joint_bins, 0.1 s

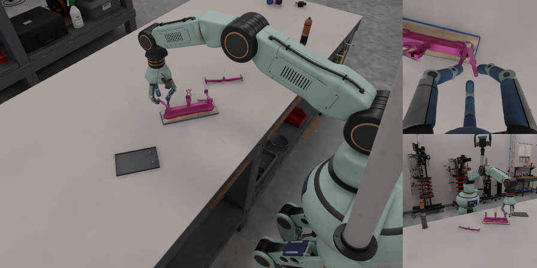R joints -2 59 45 -1 66 -34, 663 25 87, 0 0 -100, 81 59 0, 32, tips 0 -24 147, 21 12 146, -20 12 146. Torso joints 253. Base. Camera -14 649 836, 42 -54 -73, -79 -61 -1

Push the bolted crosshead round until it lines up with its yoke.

128 128 128 128 128 128 58 128 128 128 128 128 128 128 128 128 128 128 128 128
